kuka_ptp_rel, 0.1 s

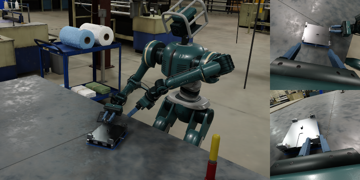R joints -8 36 -20 113 -165 21 16, 482 -194 53, 87 37 -33, 39 -92 1, 31. L joints -65 144 51 100 132 -26 -35, 518 60 209, 24 -63 -74, -94 -35 0, 90. Torso joints 373. Base. Camera 1496 991 816, -68 -65 -34, -70 72 3

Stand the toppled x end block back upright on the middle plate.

R: PTP_REL {A1 -0.10, A2 0.10, A3 0.22, A4 0.39, A5 0.11, A6 -0.01, A7 0.00}
R: GRIP(19.5)
